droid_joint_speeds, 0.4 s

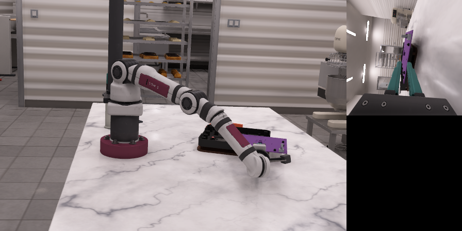R joints 45 96 32 15 139 82, 449 -147 62, 29 95 -8, 1 -9 -100, 16. Camera -8 -1574 498, 11 97 -22, 99 -10 5

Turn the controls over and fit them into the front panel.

[-0.01, 0.02, 0.11, 0.14, -0.12, 0.05, 0.80]
